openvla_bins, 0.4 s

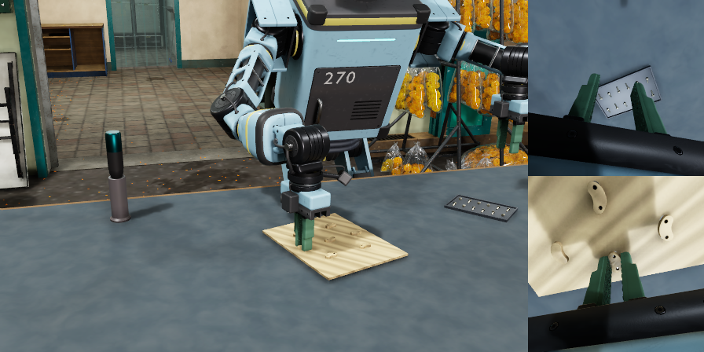R 81 136 1122, 0 95 31, 50 27 -83, 13. L 606 -75 1364, 0 95 32, 25 31 -92, 39. Base. Camera 513, 0 -95 -32

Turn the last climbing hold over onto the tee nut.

128 128 128 128 128 128 67 128 128 128 128 128 128 88 128 128 128
